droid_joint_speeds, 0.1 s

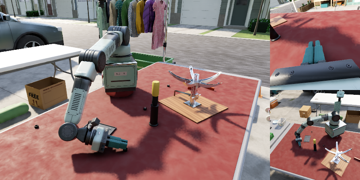R joints 116 94 -2 48 72 88 37, -52 -607 32, 95 -20 -25, -21 -98 0, 6. Camera -134 -1239 548, 18 90 -40, 98 -19 1

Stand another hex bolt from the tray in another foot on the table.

[0.00, 0.02, 0.00, -0.03, 0.00, 0.00, 0.01, 1.00]
